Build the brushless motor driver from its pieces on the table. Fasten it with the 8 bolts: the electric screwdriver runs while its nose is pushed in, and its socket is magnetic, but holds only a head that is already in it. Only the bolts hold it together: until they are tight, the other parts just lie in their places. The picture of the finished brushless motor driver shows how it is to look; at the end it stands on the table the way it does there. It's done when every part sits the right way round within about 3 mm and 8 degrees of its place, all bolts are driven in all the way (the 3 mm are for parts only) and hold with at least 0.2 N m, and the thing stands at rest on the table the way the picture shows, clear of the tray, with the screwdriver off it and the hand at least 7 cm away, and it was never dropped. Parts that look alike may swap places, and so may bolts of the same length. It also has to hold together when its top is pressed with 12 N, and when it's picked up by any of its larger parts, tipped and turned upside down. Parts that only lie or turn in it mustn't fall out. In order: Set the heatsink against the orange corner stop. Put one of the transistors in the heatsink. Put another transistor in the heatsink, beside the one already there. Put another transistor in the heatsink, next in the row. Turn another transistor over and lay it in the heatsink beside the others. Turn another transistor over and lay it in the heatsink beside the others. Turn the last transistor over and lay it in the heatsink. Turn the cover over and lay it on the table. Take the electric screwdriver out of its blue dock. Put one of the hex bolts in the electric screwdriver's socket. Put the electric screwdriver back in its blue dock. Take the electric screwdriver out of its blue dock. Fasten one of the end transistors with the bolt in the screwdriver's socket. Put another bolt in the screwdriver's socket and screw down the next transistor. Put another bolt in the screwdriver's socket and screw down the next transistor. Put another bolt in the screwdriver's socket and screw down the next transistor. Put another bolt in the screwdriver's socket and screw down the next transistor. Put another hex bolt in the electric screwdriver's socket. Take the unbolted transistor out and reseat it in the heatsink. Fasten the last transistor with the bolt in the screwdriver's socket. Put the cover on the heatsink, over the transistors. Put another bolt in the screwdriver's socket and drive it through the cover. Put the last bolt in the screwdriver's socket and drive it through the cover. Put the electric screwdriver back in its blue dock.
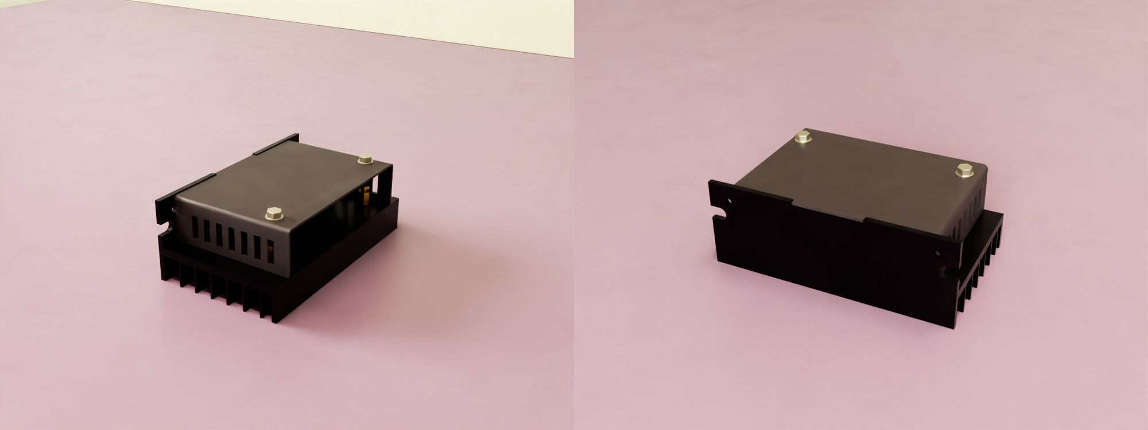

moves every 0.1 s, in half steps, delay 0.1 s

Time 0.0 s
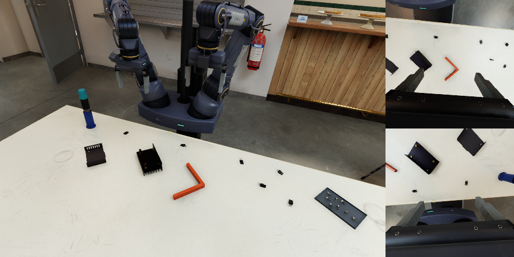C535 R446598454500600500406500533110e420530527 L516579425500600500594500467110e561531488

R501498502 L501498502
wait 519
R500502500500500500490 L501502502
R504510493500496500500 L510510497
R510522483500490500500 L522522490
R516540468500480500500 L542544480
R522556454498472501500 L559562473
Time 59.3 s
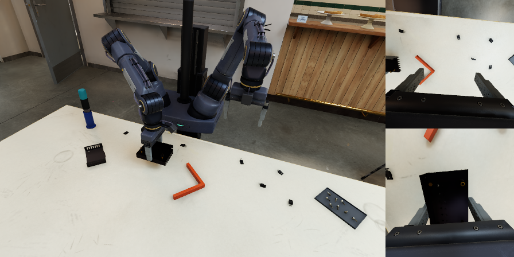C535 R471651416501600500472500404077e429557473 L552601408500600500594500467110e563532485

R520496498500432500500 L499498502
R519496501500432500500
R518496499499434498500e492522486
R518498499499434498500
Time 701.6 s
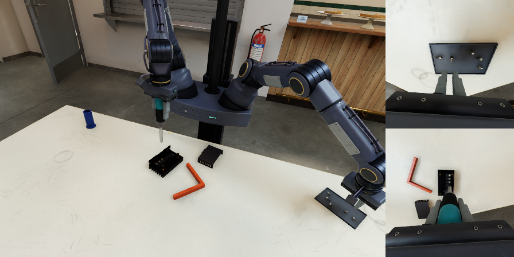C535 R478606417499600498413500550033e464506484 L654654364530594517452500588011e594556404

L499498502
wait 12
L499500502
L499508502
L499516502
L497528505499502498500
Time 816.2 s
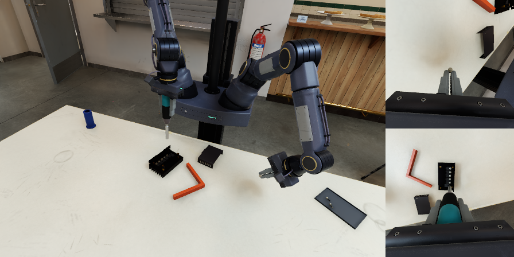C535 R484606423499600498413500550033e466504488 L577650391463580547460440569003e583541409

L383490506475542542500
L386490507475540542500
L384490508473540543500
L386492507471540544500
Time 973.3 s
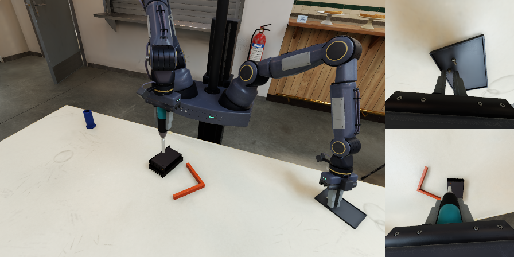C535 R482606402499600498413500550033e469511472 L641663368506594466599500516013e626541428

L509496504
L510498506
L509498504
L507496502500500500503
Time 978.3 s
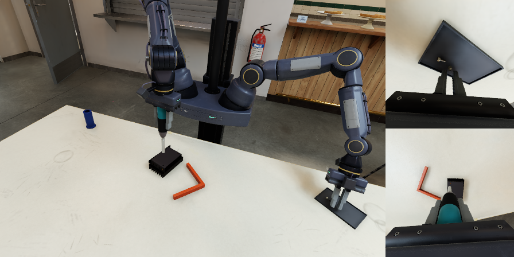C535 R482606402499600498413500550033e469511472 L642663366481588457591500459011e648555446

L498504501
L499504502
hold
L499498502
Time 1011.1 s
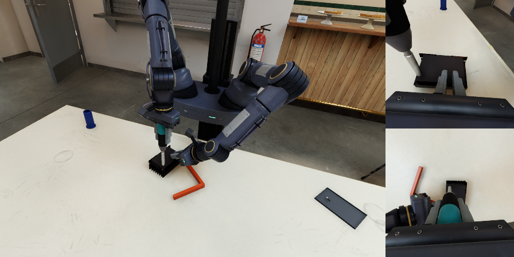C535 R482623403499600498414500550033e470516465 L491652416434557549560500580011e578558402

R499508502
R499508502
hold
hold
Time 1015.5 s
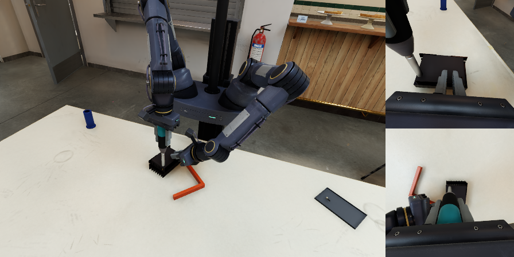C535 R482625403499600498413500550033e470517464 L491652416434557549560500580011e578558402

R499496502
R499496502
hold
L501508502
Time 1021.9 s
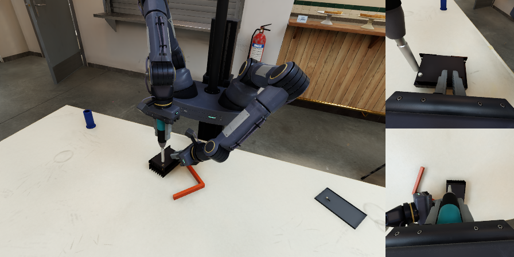C535 R481617403499600498413500550033e469514467 L491652416434557549560500580011e578558402

R501438502 L516478491
R499454502 L528458482
R499474502 L548454472498500499500
L564458468497500497500e545460519
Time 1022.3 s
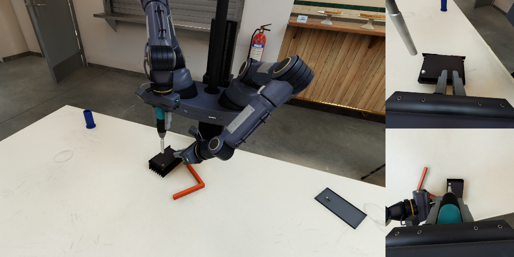C535 R481606403499600498413500550033e469511472 L495646413434558548559500580011e580554403

L583474468490502493500
L598492470484504488500
L611504473479504483500
L611510475479504483500
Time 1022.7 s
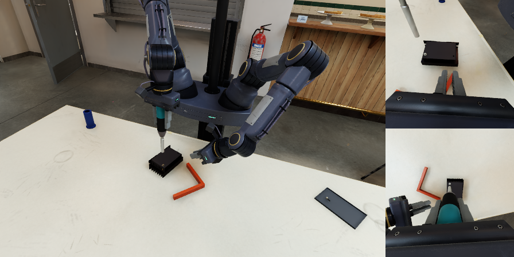C535 R481606403499600498413500550033e469511472 L513642406439566544561503579011e589544408

L613510474478504481500
L610510477480506481500
L608508478481506483500
L611510475479506483500
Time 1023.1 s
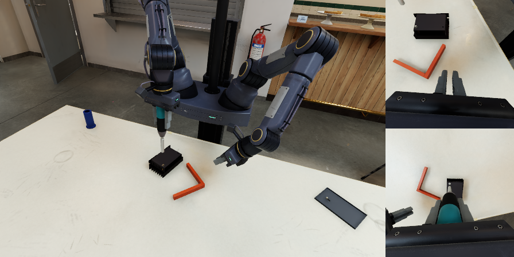C535 R481606403499600498413500550033e469511472 L536644400450579535564507577011e596535415

L613510474478506481500
L614508476479506479500
L614508476480506481500
L618510475480506481500
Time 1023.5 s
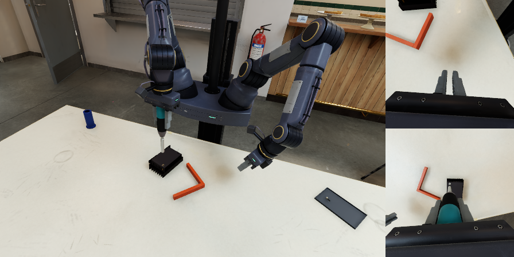C535 R481606403499600498413500550033e469511472 L560646395462589523568510573011e601530421

L615510474482506480500
L613508472482506480500e523494516
L615506472481506478500
L615506472481506478500
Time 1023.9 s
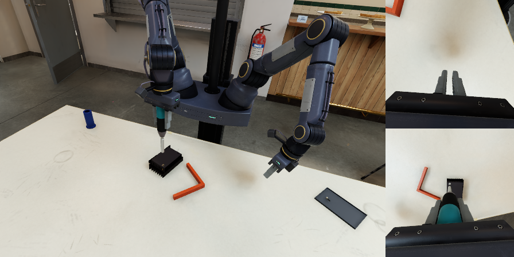C535 R481606403499600498413500550033e469511472 L585648389475596512572510568011e606527425

L613506472481508478500
L613504474481508478500
L612502477482506480500
L616502476481506478500
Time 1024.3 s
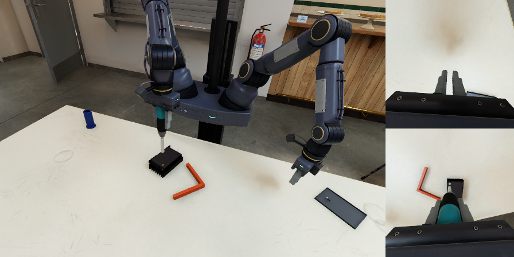C535 R481606403499600498413500550033e469511472 L608650383490600501577507563011e610527428

L613502472483508478500
L610500469483508478500
L603504473484506480500
L592512478484504482500
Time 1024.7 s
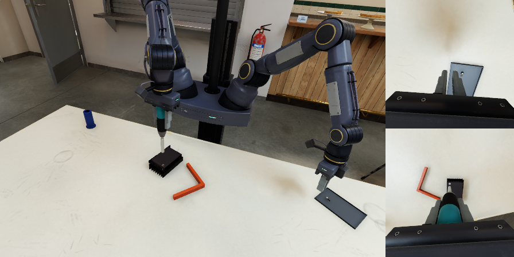C535 R481606403499600498413500550033e469511472 L632650376505599488581503558011e614529428

L561516487490504486500
L530514496
L508508500
L501502502
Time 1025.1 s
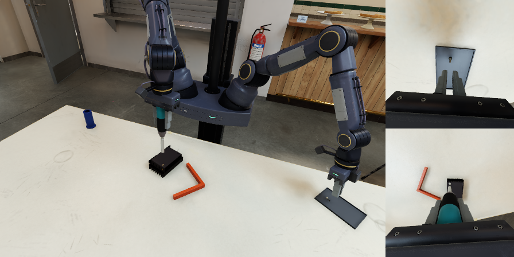C535 R481606403499600498413500550033e469511472 L644654374512598483583500556011e618533427

hold
L499498502
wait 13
L499504502
L499514504
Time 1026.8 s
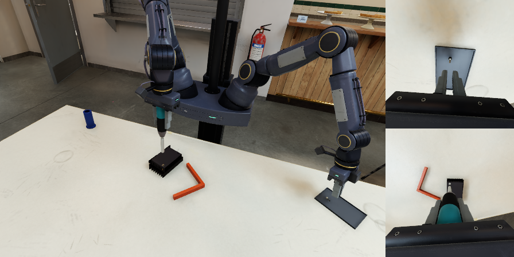C535 R481606403499600498413500550033e469511472 L644654374512598483582500557011e618534427

L497526505
L497534505
L497532505500498500500
L499522502
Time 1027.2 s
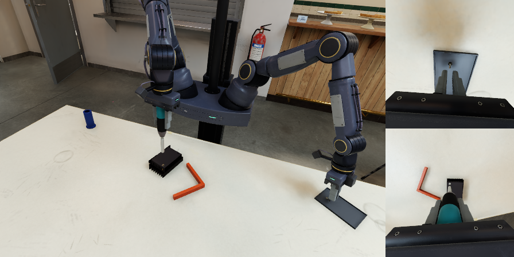C535 R481606403499600498413500550033e469511472 L643660374512598483582500557011e618537425

L499510502
L499502502
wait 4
L499498502
L499500502
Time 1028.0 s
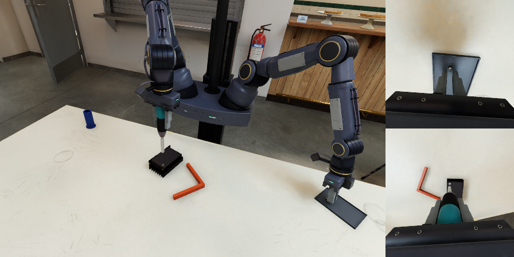C535 R481606403499600498413500550033e469511472 L643663374512598483582500557011e619539423

L499504502
L499506502
L499506504
L499504502
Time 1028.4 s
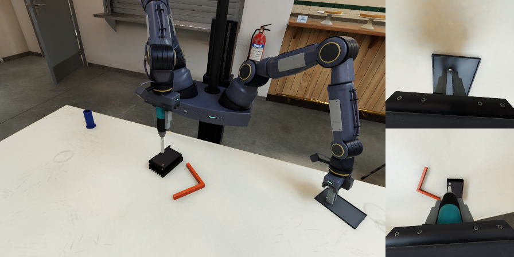C535 R481606403499600498413500550033e469511472 L643664374512598483582500557011e619540423

L499502502
L499498502
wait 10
L501498502500500500489
hold
hold
hold
hold
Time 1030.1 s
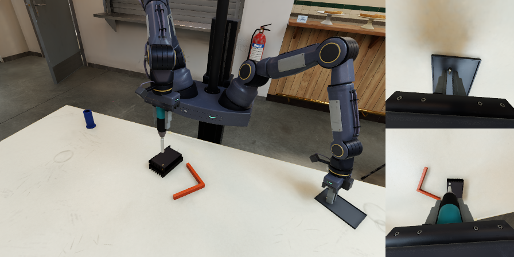C535 R481606403499600498413500550033e469511472 L643664374512598483582500557011e619540423

hold
L499494502
L499486502
L499474502
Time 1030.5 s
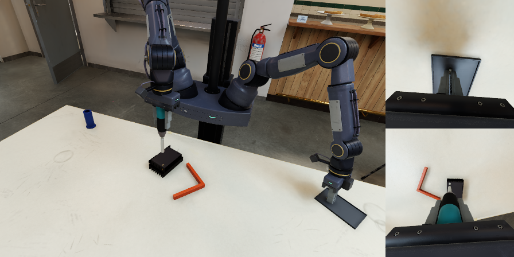C535 R481606403499600498413500550033e469511472 L643664374512598483582500557003e619540423

L499464502
L498460501
L498468501
L498478501
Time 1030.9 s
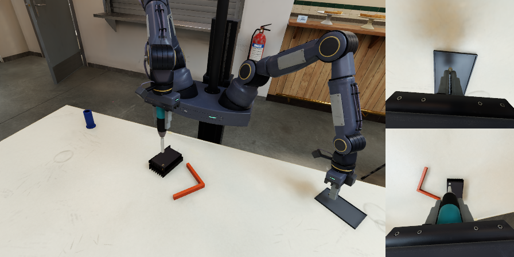C535 R481606403499600498413500550033e469511472 L643658374512598483582500557003e618536425

hold
hold
hold
hold
hold
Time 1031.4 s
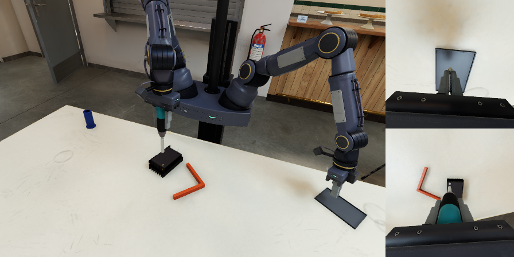C535 R481606403499600498413500550033e469511472 L643655374512598483582500557003e617534426

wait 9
L499496502
L488494503501500502500
L473492506504498505500
L443490510508496512500
L415490516514496521500
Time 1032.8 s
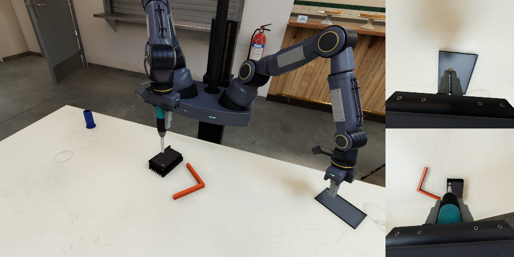C535 R481606403499600498413500550033e469511472 L639655375510598485581501558003e617533426

L395488519520494526500
L388490523522494527500
L382492523523492529500
L382494523523492529500
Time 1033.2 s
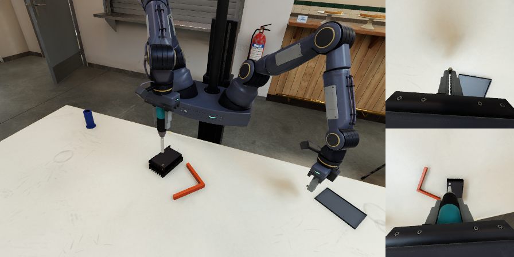C535 R481606403499600498413500550033e469511472 L618653379492600499578507562003e613531426

L384494522522494527500
L384494522522494527500
L381494521524494526500
L379492520524492526500
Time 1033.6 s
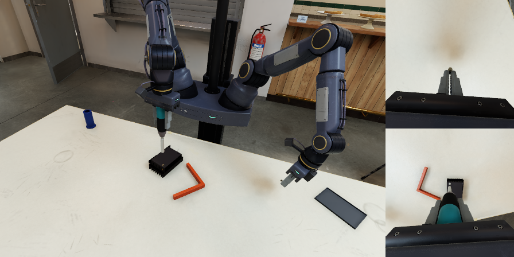C535 R481606403499600498413500550033e469511472 L597652382475596512574511567003e610533423

L381490519524492526500
L381490519524494526500e490532474
L381490521526494526500
L382488523526494526500
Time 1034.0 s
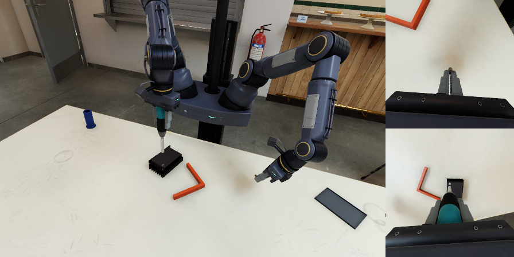C535 R481606403499600498413500550033e469511472 L569651386455585528568511573003e607538417

L386488522525494524500
L388488521525496524500
L388488521525496524500
L386488522525496524500
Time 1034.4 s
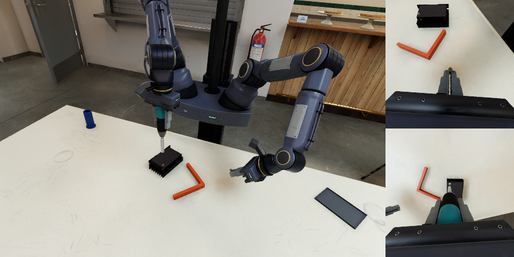C535 R481606403499600498413500550033e469511472 L548649390442571540564509577003e603546411

L388488521525496524500
R501496502 L386488522527496523500
R509496502 L391490520527496522500
R521496502 L396490523524498520500
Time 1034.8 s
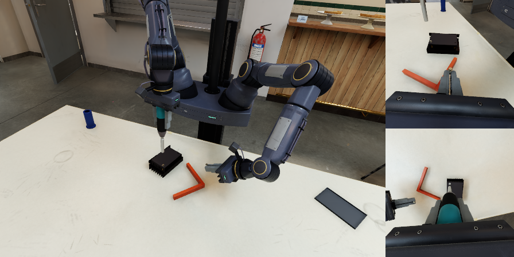C535 R482606402499600498413500550033e469511472 L521646395430549551560503580003e596556405

R542496503500498500500 L414492528514498513500
R559496502 L431494534
R567496502500498500500 L452496530
R565496502500498500500 L469498521
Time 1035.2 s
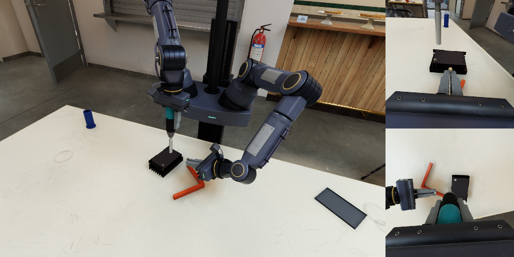C535 R489606402499600498413500549033e472511471 L505645400426539555559500580003e589564401

R551498502 L485498513
R534498501499498498500
R515498502
hold
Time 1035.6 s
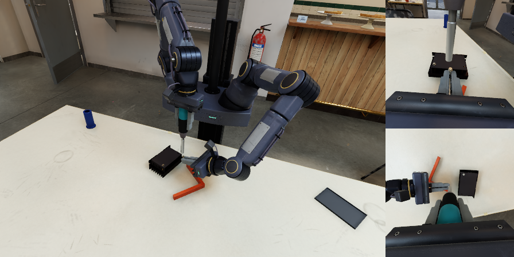C535 R500606402499600498412500548033e477512470 L501645402426539555559500580003e587563401

hold
R499496502
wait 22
R501500504
R503504503498502501500
R504512505498504501500
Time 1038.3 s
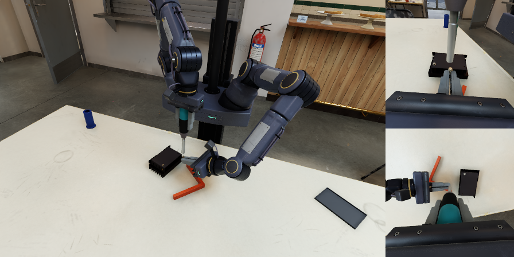C535 R501606402500600498412501548033e477512470 L501645402426539555559500580003e587563401

R502516506500506500500
R500516506
R499510502500502500500 L499498502
R501504502
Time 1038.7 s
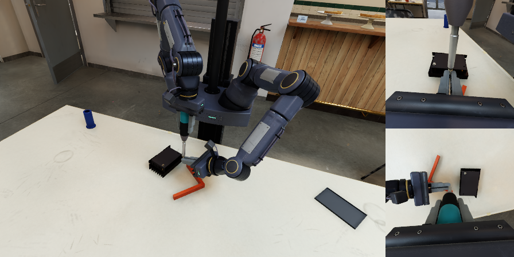C535 R501610403499600498414500551033e478512469 L501645402426539555559500580003e587563401

hold
hold
R499496502
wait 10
R499498502
hold
hold
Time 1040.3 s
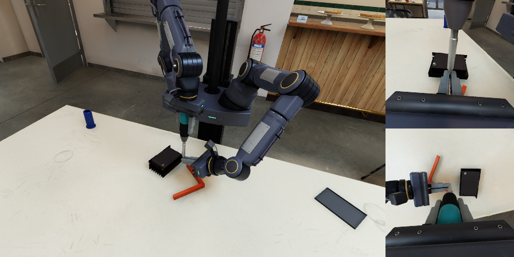C535 R501611403499600498414500551033e478512468 L501645402426539555559500580003e587563401

R499500504
hold
R499500502
R501500502
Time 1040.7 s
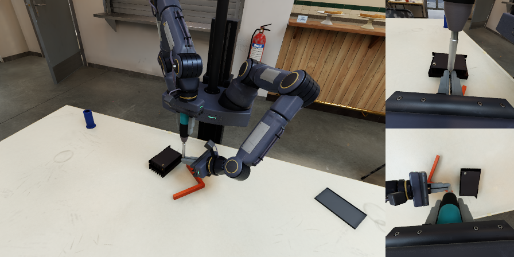C535 R501611403499600498414500551033e478513468 L501645402426539555559500580003e587563401

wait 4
R499496502
hold
hold
hold
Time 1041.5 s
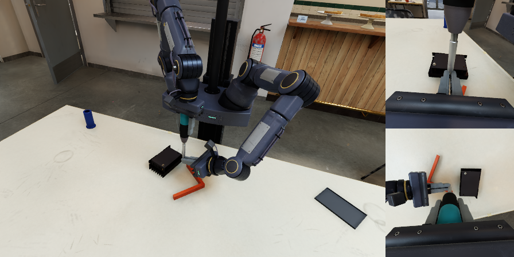C535 R501612403499600498414500551033e478513468 L501645402426539555559500580003e587563401

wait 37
L499500502500500500514
L499500502500500500508
hold
hold
hold
hold
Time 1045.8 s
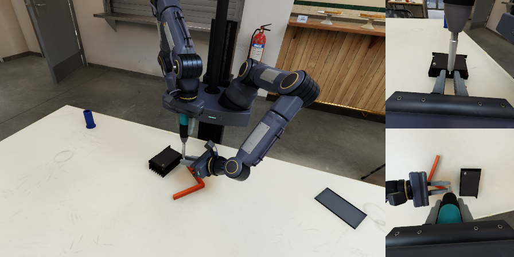C535 R501612403499600498414500551033e478513468 L501645402426539555559500580017e587564401

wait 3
R499494504
R499488511
R491488527
R482490547
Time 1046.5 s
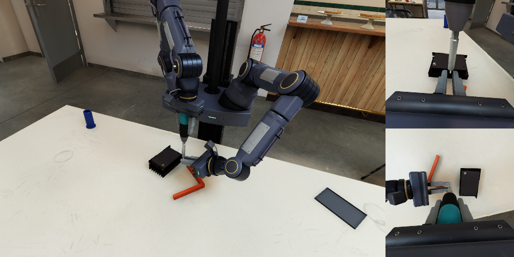C535 R501611404499600498414500551033e478512469 L501645402426539555559500580011e587564401

R474504570 L490498503497500497500
R472518578502498499500 L481496505494500493500
R477532567 L466494512490500488500
R483536544 L454494513489500482500
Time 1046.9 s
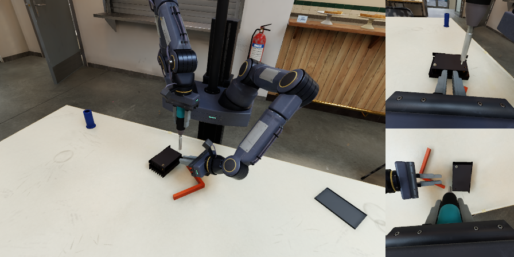C535 R498611414499600498414501551033e474508477 L500645403426540554559500580011e585562401

R492530523501500502500 L449498517486500481500
R498520509 L452504516484498482500
R503508503 L463514515488498487500
L471522514e472512497
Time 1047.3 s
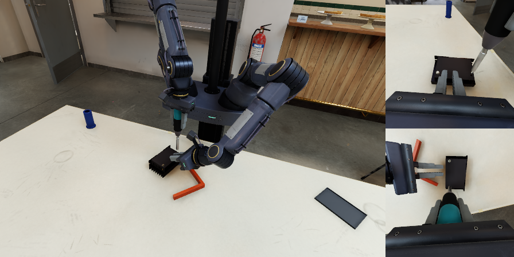C535 R495619422499600499413500550033e474508477 L490645405432555549559500581011e575555403

R501498502 L482524511499500498500
L490518507
hold
L499502502
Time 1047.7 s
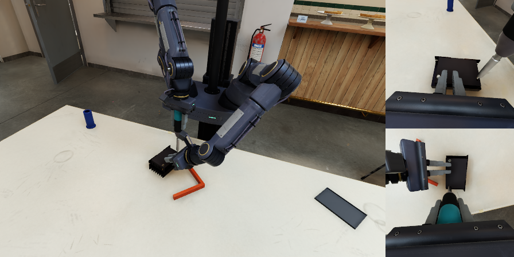C535 R495620422499600498413500550033e474508477 L485649407434558548559500581011e571557402

hold
hold
hold
hold
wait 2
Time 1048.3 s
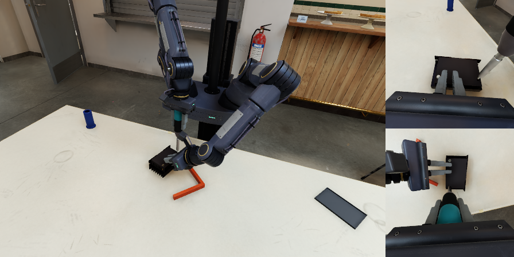C535 R495620422499600499413500550033e474508477 L485650408434558548559500581011e571558402

hold
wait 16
R501500502
hold
R502502501
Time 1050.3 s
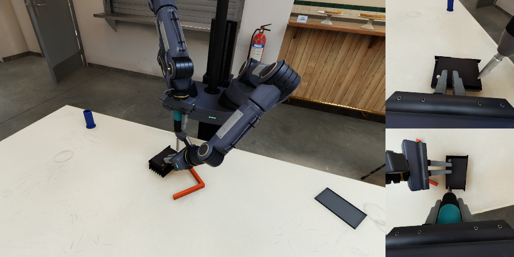C535 R495620422499600498413500550033e474508476 L485650408434558548559500581011e571558402

hold
R502500501
hold
hold
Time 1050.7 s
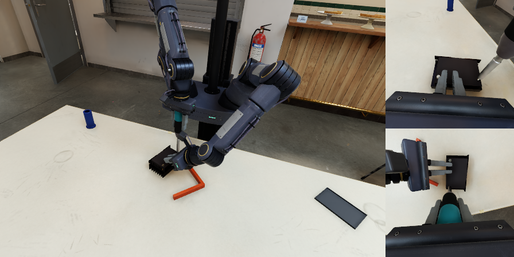C535 R495621421499600498413500550033e475508476 L485650408434558548559500581011e571558402

R499498502
R499500502
R501500502
hold
R501498502
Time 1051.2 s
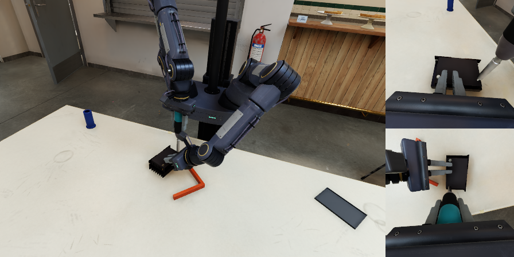C535 R495621422499600499413500550033e475509475 L485650408434558548559500581011e571558402

hold
R501498504
R501498504
R501500502
R499500502
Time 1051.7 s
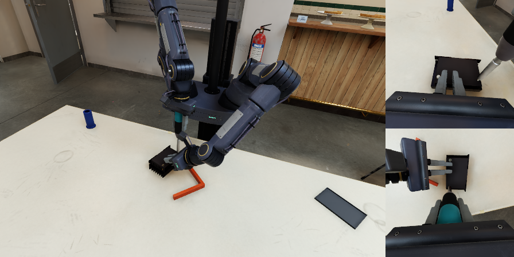C535 R496621422499600498413500550033e475509475 L485650408434558548559500581011e571558402

R499502502
R499502502
R501502502
hold
